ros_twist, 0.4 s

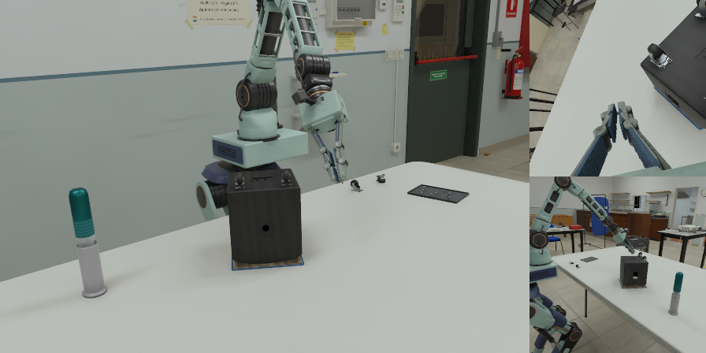R 621 -203 943, 60 -29 -75, -75 -55 -38, 6. Base. Camera 1296 -863 1216, -79 55 -28, 58 81 -5

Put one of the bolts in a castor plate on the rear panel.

twist: {linear: {x: -0.054, y: -0.118, z: 0.052}, angular: {x: -0.46, y: -0.08, z: 0.56}}
gripper: {position: 0.000}
cmd_vel: {linear: {x: 0.000, y: 0.000}, angular: {z: 0.000}}
